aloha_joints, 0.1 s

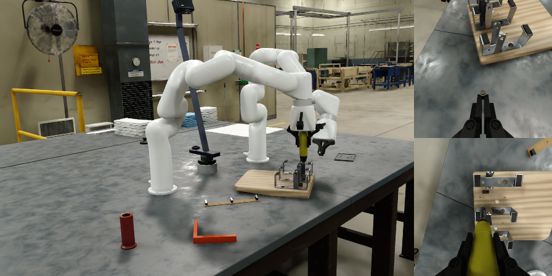R joints 22 28 25 86 -13 67 114, 508 75 205, 2 1 -100, -90 -43 -2, 33. L joints -14 -1 -1 143 47 51 -127, 452 324 112, 12 -56 -82, -98 -21 0, 3. Camera 1361 -1286 538, -71 68 -19, 69 72 -4
[-0.238, -0.017, -0.014, 2.488, 0.817, 0.890, -2.216, 0.03, 0.391, 0.490, 0.444, 1.501, -0.225, 1.178, 1.998, 0.37]

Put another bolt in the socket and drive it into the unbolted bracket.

[-0.218, -0.007, 0.003, 2.480, 0.866, 0.910, -2.242, 0.00, 0.394, 0.490, 0.439, 1.524, -0.236, 1.154, 2.007, 0.00]
